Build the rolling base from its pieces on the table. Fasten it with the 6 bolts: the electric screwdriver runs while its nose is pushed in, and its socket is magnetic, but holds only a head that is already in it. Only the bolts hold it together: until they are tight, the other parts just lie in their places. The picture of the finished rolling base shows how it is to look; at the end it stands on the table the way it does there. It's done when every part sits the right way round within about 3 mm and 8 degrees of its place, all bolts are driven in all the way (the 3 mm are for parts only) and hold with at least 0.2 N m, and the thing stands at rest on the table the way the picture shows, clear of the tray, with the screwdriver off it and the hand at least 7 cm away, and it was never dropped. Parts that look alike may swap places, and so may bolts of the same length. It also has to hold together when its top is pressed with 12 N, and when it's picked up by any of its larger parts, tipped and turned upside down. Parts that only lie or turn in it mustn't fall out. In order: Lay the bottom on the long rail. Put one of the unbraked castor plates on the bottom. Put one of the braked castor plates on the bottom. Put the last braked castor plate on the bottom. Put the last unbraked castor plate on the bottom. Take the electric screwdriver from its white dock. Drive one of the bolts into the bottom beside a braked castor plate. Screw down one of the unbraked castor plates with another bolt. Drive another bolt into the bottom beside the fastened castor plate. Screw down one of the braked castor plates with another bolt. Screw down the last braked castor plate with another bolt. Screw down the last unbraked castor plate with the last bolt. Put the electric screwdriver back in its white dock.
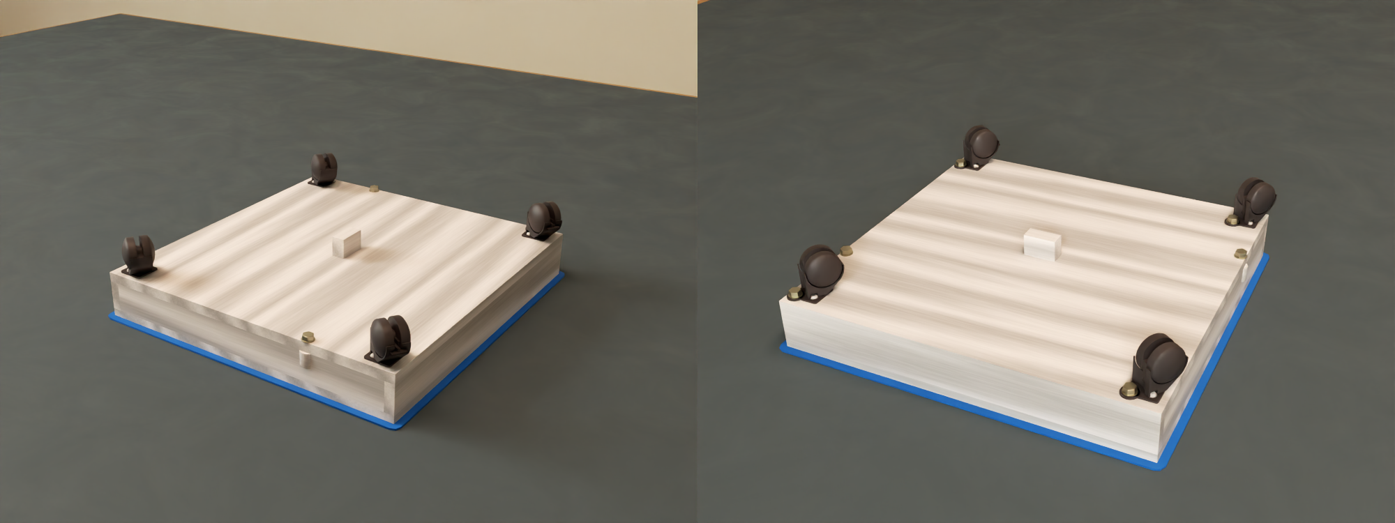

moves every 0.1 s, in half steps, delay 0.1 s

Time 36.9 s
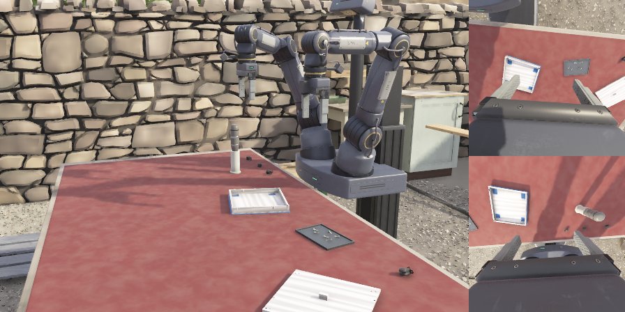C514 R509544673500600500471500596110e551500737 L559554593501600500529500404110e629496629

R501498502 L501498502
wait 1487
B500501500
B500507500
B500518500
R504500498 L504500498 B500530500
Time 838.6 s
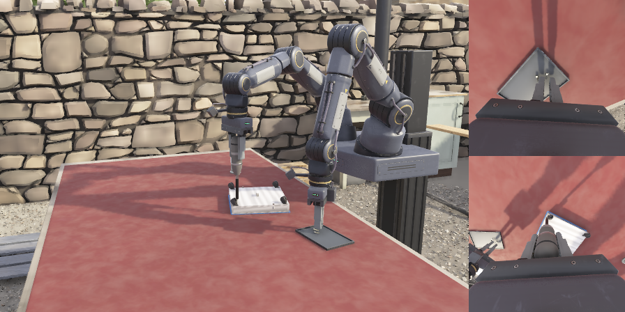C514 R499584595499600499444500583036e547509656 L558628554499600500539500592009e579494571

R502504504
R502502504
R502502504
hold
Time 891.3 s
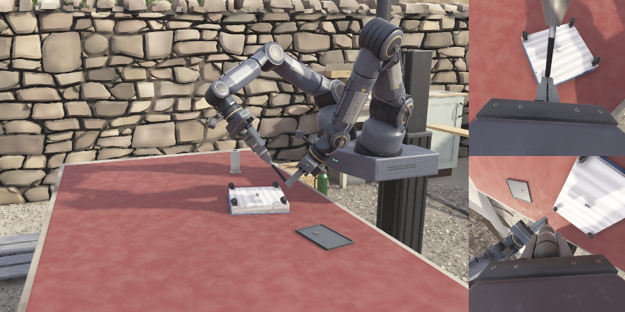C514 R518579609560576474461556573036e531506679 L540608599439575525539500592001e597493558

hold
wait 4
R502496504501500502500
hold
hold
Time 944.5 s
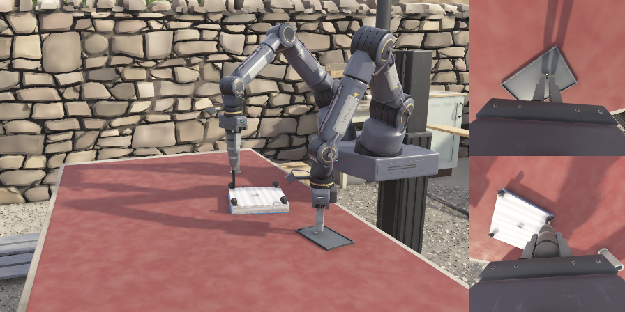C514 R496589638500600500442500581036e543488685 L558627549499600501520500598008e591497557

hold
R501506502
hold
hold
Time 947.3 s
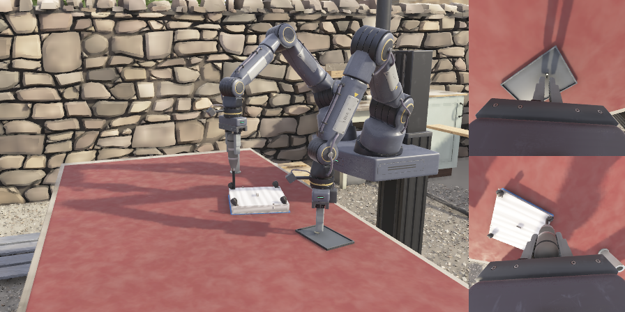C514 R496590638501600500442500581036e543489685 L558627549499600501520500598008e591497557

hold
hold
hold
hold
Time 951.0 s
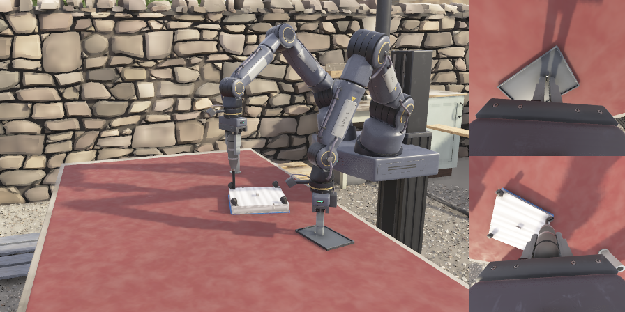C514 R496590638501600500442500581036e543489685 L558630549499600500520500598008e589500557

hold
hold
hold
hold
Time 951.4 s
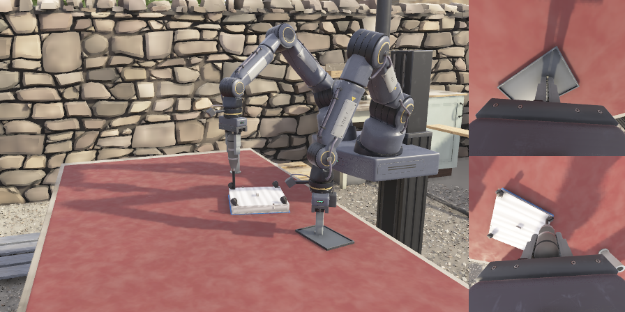C514 R496590638501600500442500581036e543489685 L558630549499600500520500598002e589500557

hold
hold
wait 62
L501484502
L496466506501502502500
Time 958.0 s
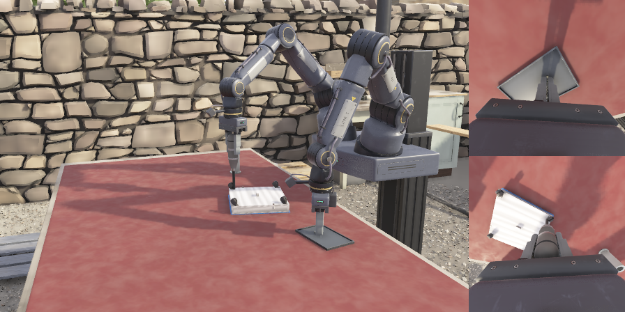C514 R496590638501600500442500581036e543489685 L558630549499600500520500598002e589500557

L479460530502510504500
L458470557507522506500
L445476576509530509500
R500508500 L436476585510532511500
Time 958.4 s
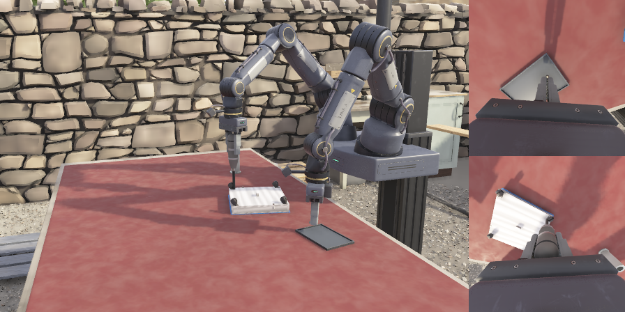C514 R496590638500600500442500581036e543489685 L553624555497600503527498596002e591495560

L434476590510532511500
R501506502 L435478588510534513500
L434478590509534514500
L434478590509532514500e477512507
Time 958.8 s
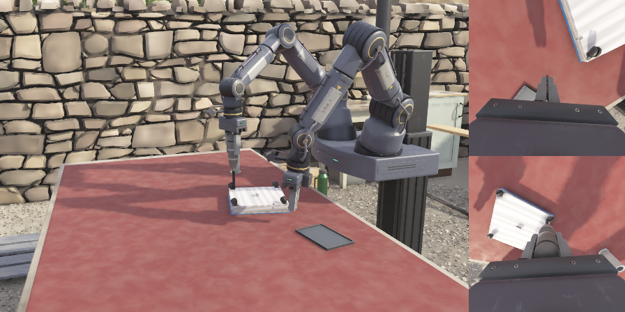C514 R496590638501600500442500581036e543489685 L539619573490599511550495586002e587495563

L434478590507532515500
L435478588508532516500
L440484583508530516500
L446496574507528515500
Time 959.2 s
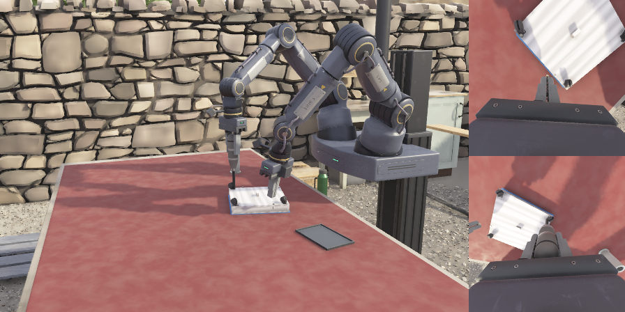C514 R496590638501600500442501581036e543489685 L524615592484597520570497571002e581497565

L461520549502518510500
L483542521500508504500
L498542505e480534494
L500526500
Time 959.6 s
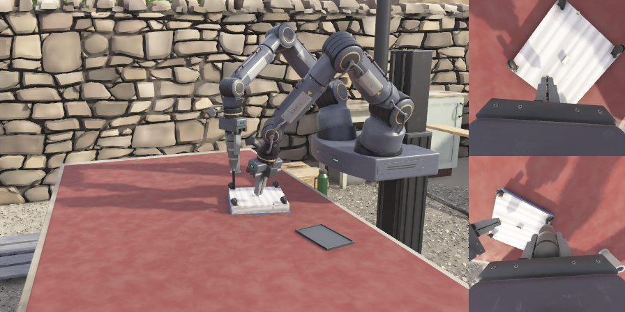C514 R496590638501600500442501581036e543489685 L516619603480595524580501561002e574503567

L500516500
L502514499
hold
L503504501
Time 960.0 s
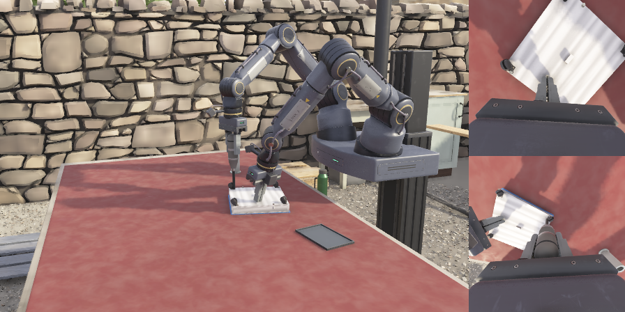C514 R496590638501600500442501581036e543489685 L516623603480595525580501561002e572506567

hold
hold
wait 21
R500502500
R501490502
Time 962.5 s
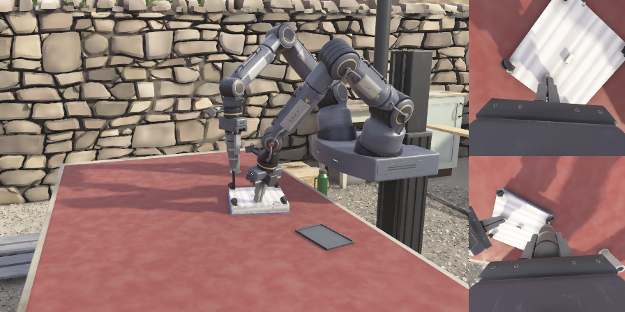C514 R496590638501600500442501581036e543489685 L516623603480595524580501561002e572506567

R501478502
R501468502
R501454502
R501458502
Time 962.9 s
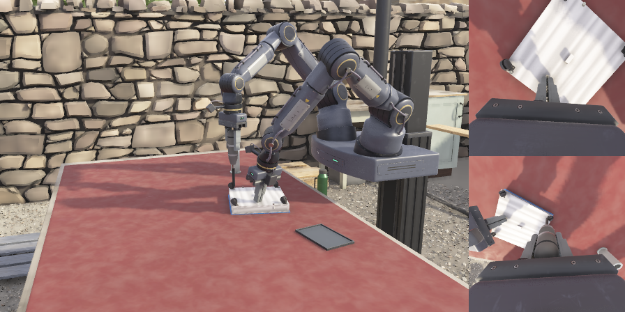C514 R496585638500600499442501581036e544488686 L516623603480595525580501561002e572506567

R501468502
R503482501
hold
hold
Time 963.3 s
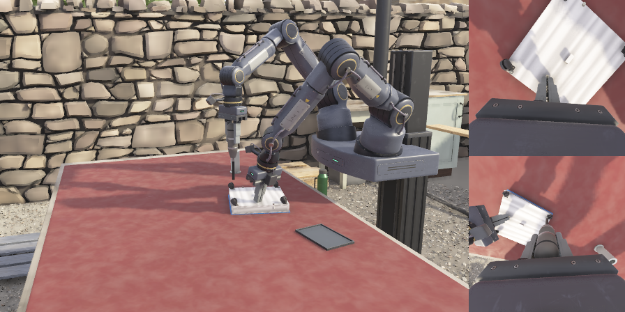C514 R496580638500600499442501581036e546485688 L516623603480595524580501561002e572506567

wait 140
R503490496499500498500 L503498501
R507474486496498491500 L504480500500498500500
R515456475492496482500 L511460499502494504500
R520436467488494475500 L523448498504486509500
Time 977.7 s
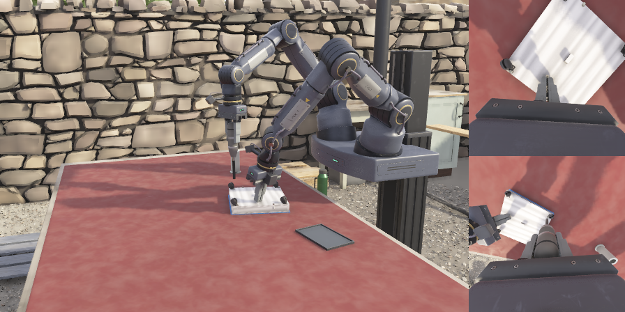C514 R496578637503600498441503581036e545486688 L516622603480595524579501561002e572505567

R523428460485492472500 L540450495509478514500
R524436456484492470500 L548454493512472516500
R522452457484492470500 L549460492513470518500
R522476457483492468500 L549470492513472518500
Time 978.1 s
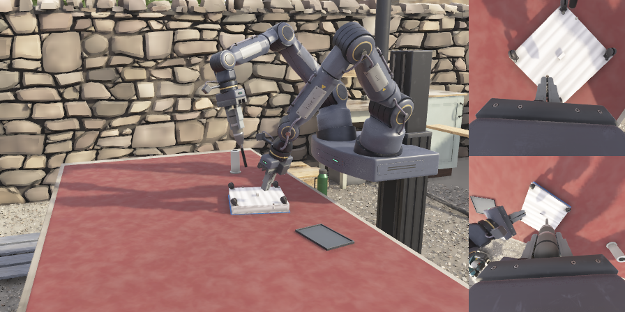C514 R501565628523597489440523576036e541489688 L523612602467591526569504572002e583494566

R522498457483492468500 L548482495515472517500
R522518457481492469500 L549496492516472519500
R523528459483492473500 L547504491515474517500e520510473
R525540460483494473500 L546506494516476515500
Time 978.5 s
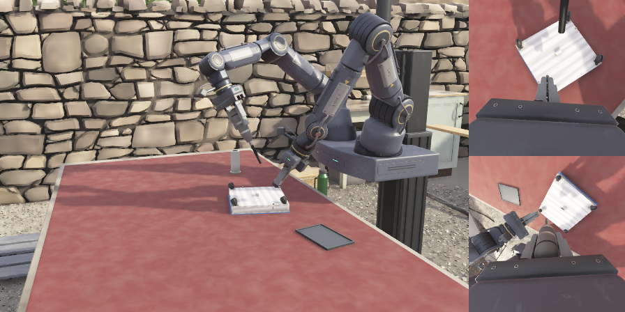C514 R505564619546587480443546568036e534499684 L533608600450582526551504586002e593490564

R527540463485496478500 L534504497512482512500
R529540473491498486500 L520502500508490507500
R531534481495498494500
R530532488
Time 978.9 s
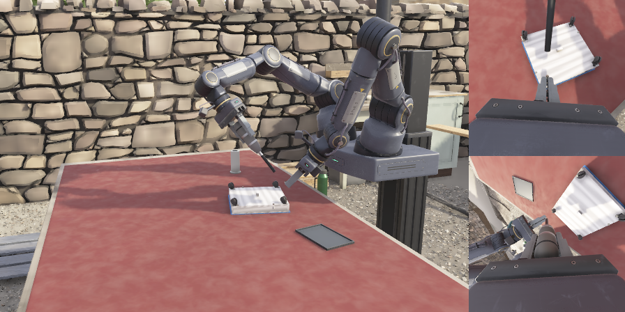C514 R510572611560576474450561562036e529509680 L540609599439575525539500592002e596493558

R523524493
R513512499
hold
R502496504
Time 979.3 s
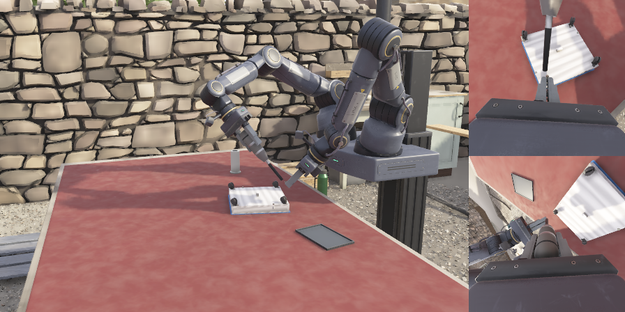C514 R515578608561575474450562561036e529510680 L540609599439575526539500592002e597493558

hold
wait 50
R504498503
R506498504
R509500505
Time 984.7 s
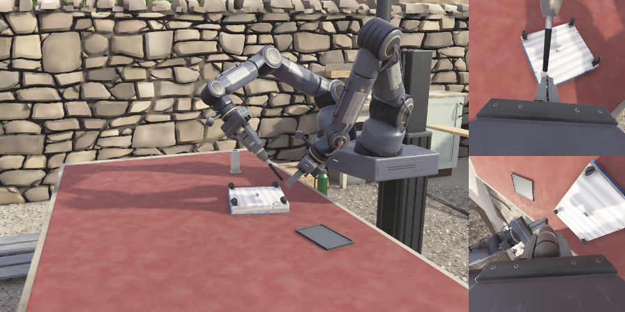C514 R515578608561575474450562561036e529510680 L540609599439575526539500592002e597493558

R511502506
R511502504 L503496501
R508500503
R505500502 L501498502
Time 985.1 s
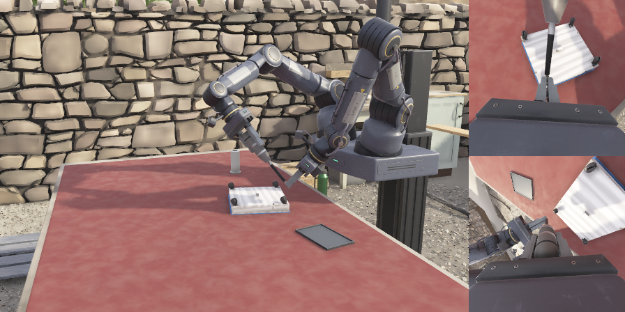C514 R517579609561575474450562561036e529509681 L540609599439575526539500592002e597493558

R503500501
R505498502
R509496505
R507498506
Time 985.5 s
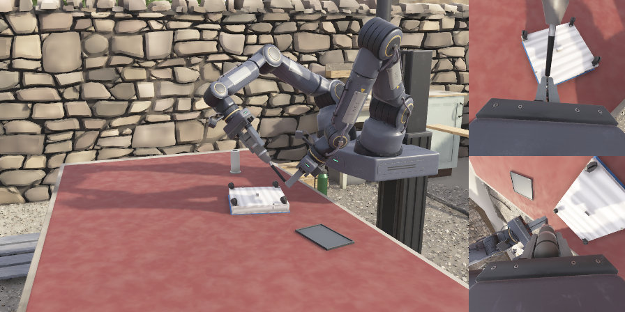C514 R517580609561575474450562561036e529508681 L540609599440575526539500592002e597493558

R499504503
R496504500
R499498494
R506492495
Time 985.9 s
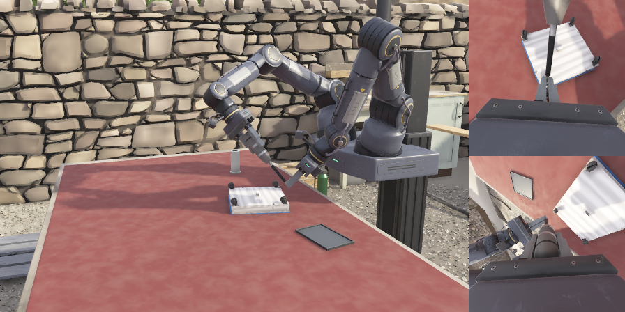C514 R517580609561575474450562561036e529509681 L540609599440576526539500592002e597493558

R511494506
R507500510
R499504507
R496504500
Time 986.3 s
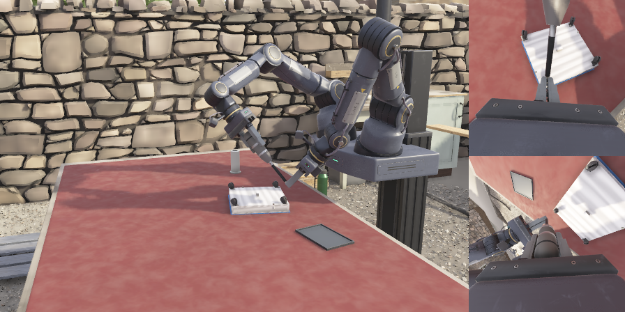C514 R518580609560575473450562561036e530508681 L540609599440575526539500592002e597493558

R499498494
R505496496506506499500
R506496499514518496500
R504498505518526492500
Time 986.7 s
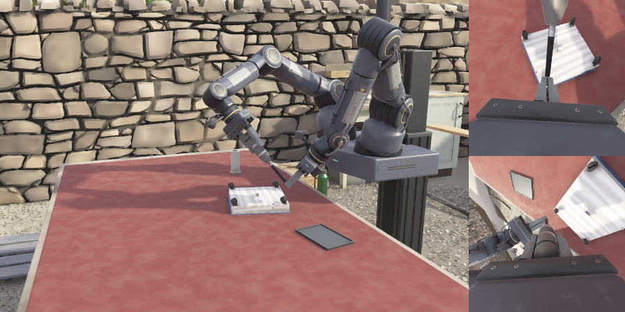C514 R517580608561575475451561563036e529509680 L540609598440576525539500592002e597493558

R503500505522530490500
R504500503522530490500
R503498501524530491500
R503498501523528492500
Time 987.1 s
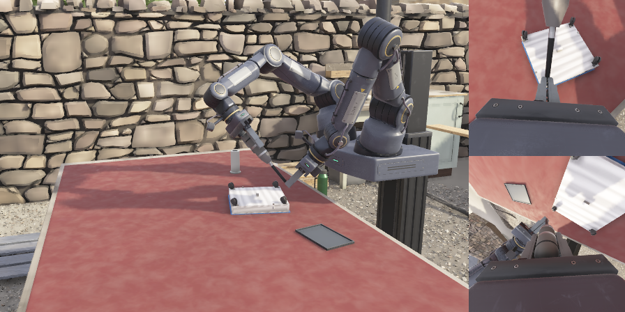C514 R518580609561575473470553580036e530508679 L540609599440575526539500592001e597493558

R501498502522528490500
R501498502518524492500
hold
R504498503502504499500
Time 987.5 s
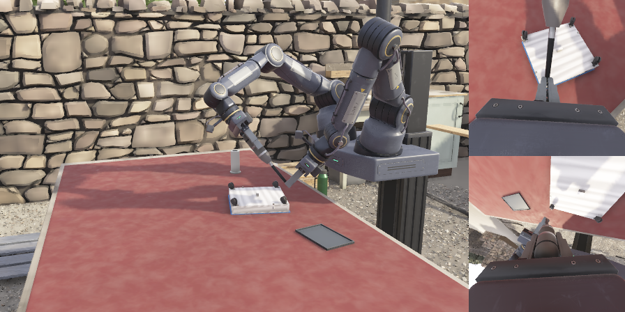C514 R518580609561575474490540591036e531507678 L540609599440575526539500592002e597493558

hold
hold
hold
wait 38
L501498502498500501515
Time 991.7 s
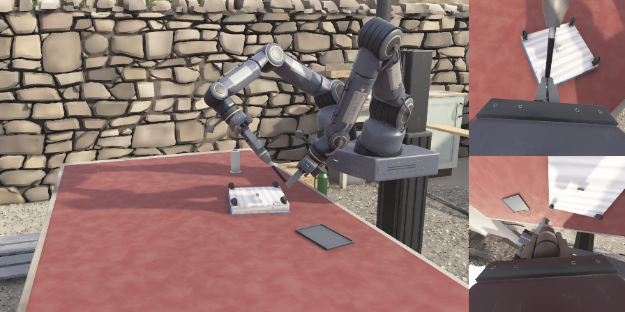C514 R518580609561575474492539592036e531507678 L540609599440575526539500592002e597493558

L501498502498500501508
hold
hold
hold
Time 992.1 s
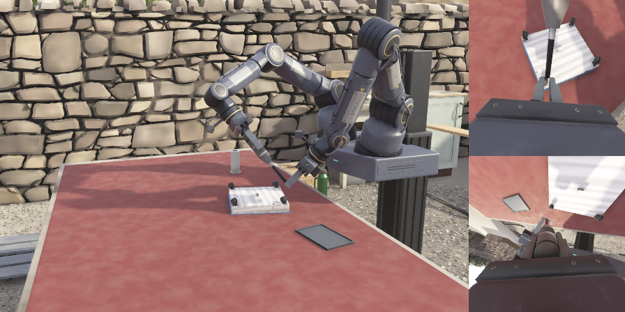C514 R518580609561575474492539592036e532507678 L540609599439575525539501592009e596493558

R494486507501500502500 L507494501
R484472514 L513486499
R495462527501496511500 L516482497
R517464541502490523500 L514482496
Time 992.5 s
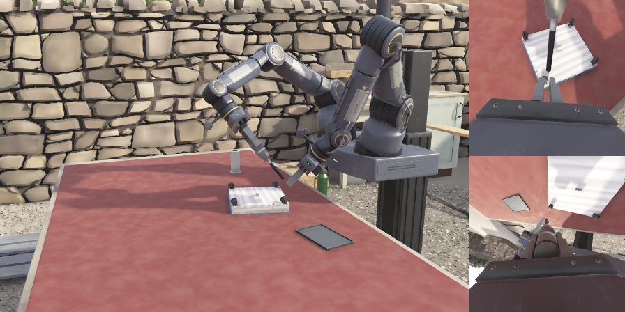C514 R516577610560576474491538592036e532506679 L542607598439575525539501592009e598492559

R536464549504488533500 L510486498
R541466554505486535500 L507494501
R540472552505484535500
R540480552507484534500
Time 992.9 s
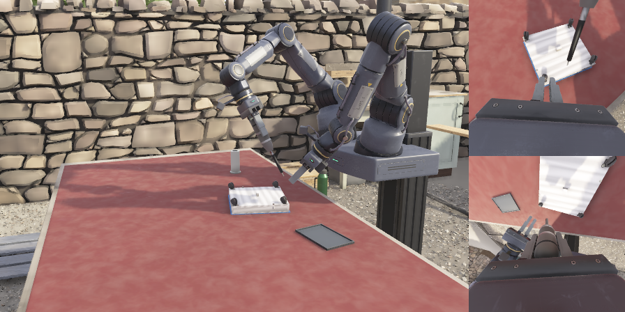C514 R523570620542589481474531591036e542489686 L543605597439575525539501592009e602490559

R542488551509484533500
R539496550511484533500
R539504550511484533500
R539510550510484531500
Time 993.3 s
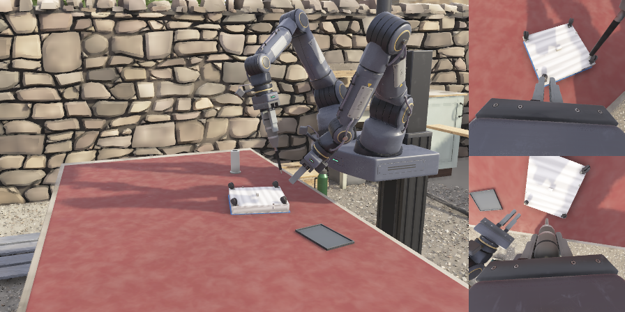C514 R531569631518598491456516589036e556476693 L543605597439575525539501592009e602490558

R535518546510486526500
R528526536509490520500
R516532521506494513500
R508536512
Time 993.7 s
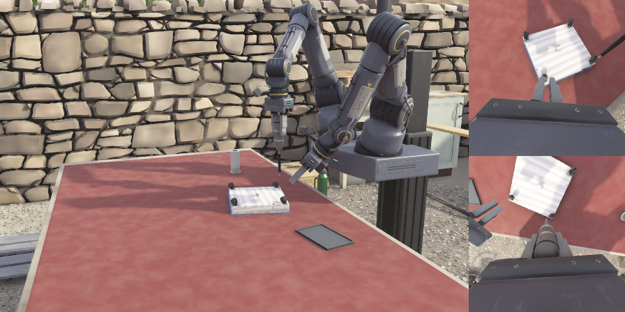C514 R538575639501600499447501585036e566470697 L543605597439575525539501592009e602490558

R503526505
R501510502500500500500
L501498502
R503496501
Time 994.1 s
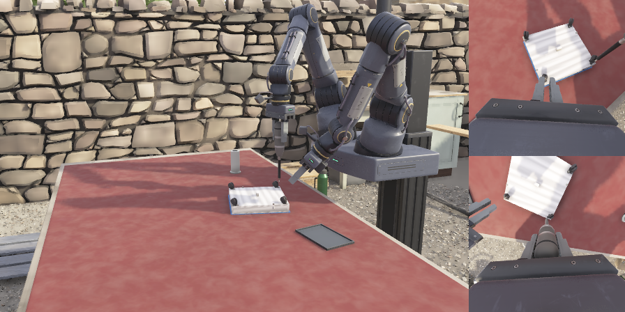C514 R538580640499600499446500584036e565471694 L543605597439575525539501592009e602490558

hold
hold
hold
hold
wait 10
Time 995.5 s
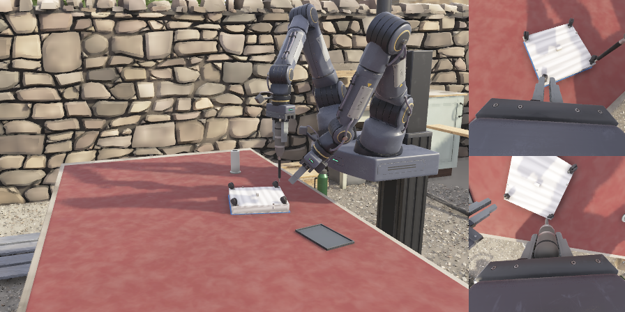C514 R538580640499600499446500584036e566471694 L543605597439575525539501592009e602490559

hold
hold
hold
hold
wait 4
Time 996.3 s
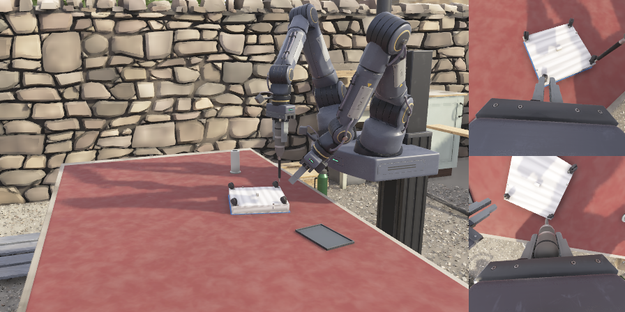C514 R538580640499600499446500584036e566471694 L543605597439575525539501592009e602490559

hold
hold
hold
hold
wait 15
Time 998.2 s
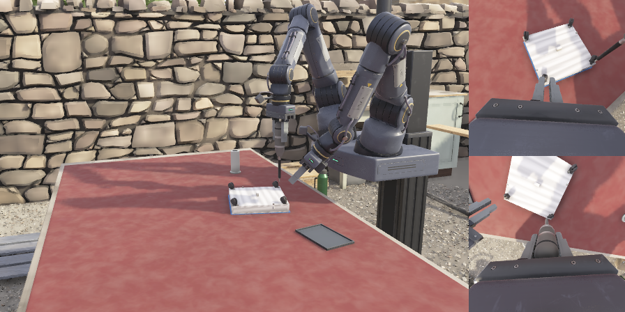C514 R538580640499600499446500584036e566471694 L543605597439575525539501592009e602490559

hold
hold
hold
hold
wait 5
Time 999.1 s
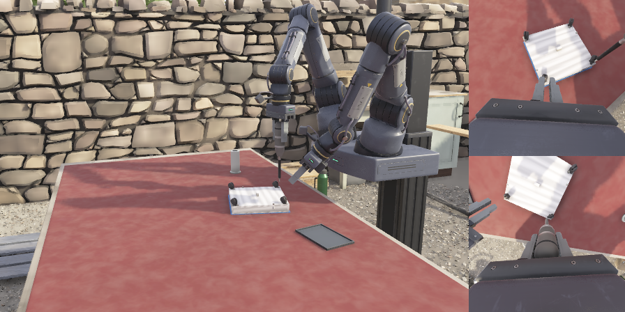C514 R538580640499600499446500584036e566471694 L543605597439575525539501592009e602490559

hold
hold
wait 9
R500500504
R499506507
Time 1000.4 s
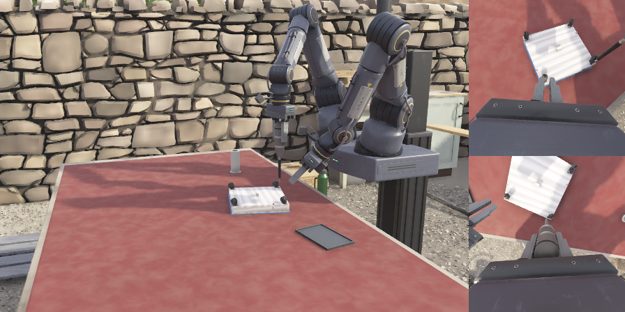C514 R538580640499600499446500584036e566471694 L543605597439575525539501592009e602490559

R497512508
R498516505
R500514504
hold
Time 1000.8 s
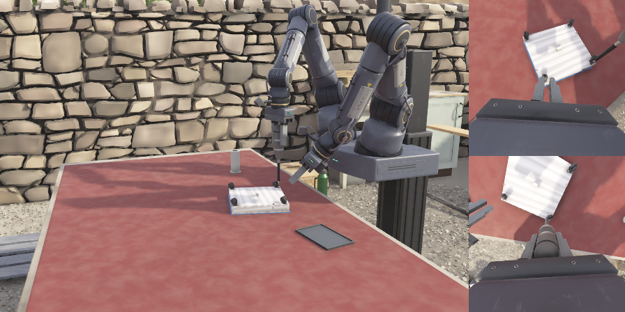C514 R537583641499600499446500584036e564472693 L543605597439575525539501592009e602490559

hold
hold
hold
hold
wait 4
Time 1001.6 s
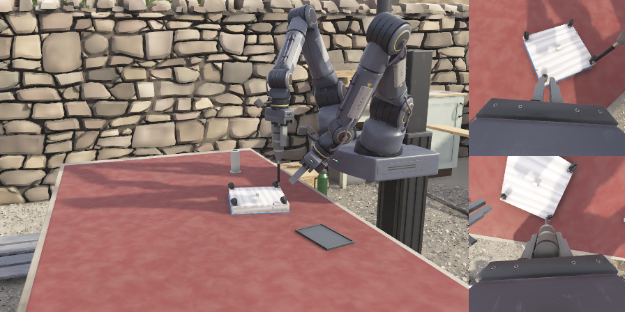C514 R537584641499600499446500584036e564472693 L543605597439575525539501592009e602490559

hold
hold
hold
hold
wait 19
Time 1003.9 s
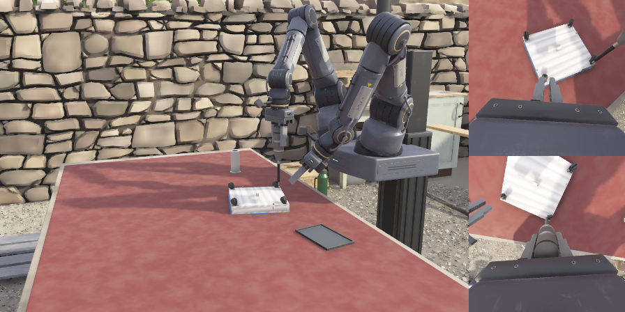C514 R537584641499600499446500584036e564472693 L543605597439575525539501592009e602490559

hold
hold
hold
hold
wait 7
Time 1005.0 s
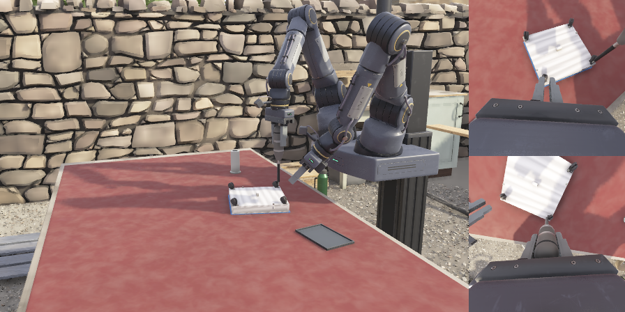C514 R537584641499600499446500584036e564472693 L543605597439575525539501592009e602490559

hold
hold
hold
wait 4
R503500501
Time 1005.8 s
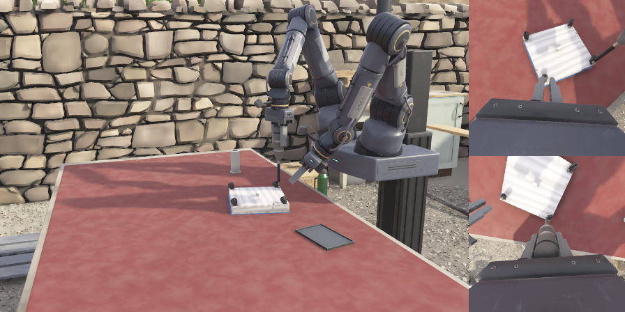C514 R537584641499600499446500584036e564472693 L543605597439575525539501592009e602490559

R503504501
R502504504
R502504504
R502502504
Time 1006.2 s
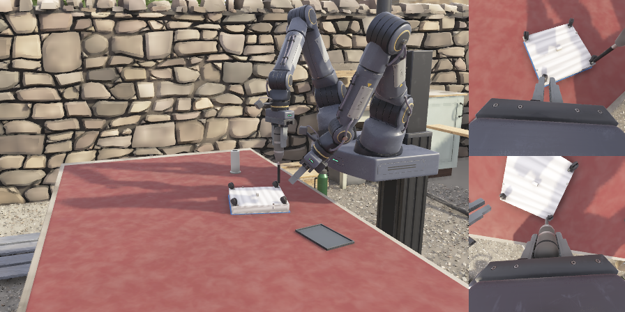C514 R537585641499600499446500584036e564472692 L543605597439575525539501592009e602490559

R501502502
hold
R501502502
R501502502
